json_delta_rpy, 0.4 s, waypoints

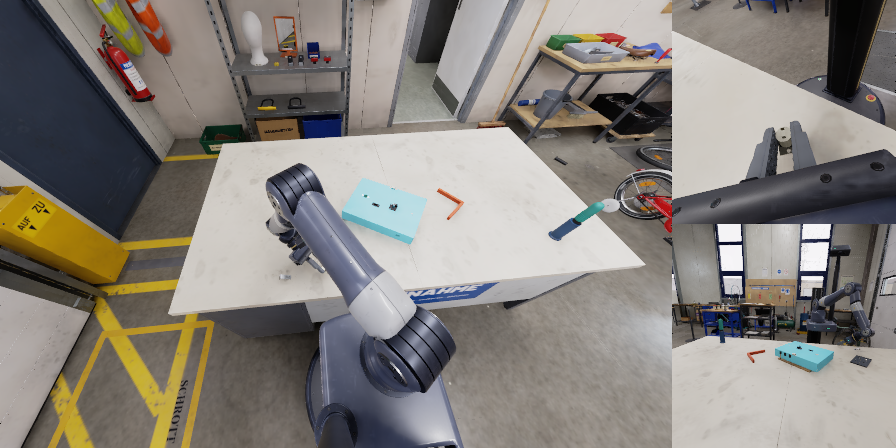R 370 156 47, -52 -63 -58, -77 63 0, 18. Base. Head -6 54. Camera 14 148 801, 58 -6 -81, -10 -99 0

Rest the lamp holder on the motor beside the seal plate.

{"arm": {"position": {"x": 29.1, "y": -50.4, "z": 40.4}, "rotation": {"roll": 14.9, "pitch": -10.7, "yaw": -16.8}, "grip": 0.11}, "base": {"forward": 0.0, "left": -0.2, "turn_left": 0.0}}
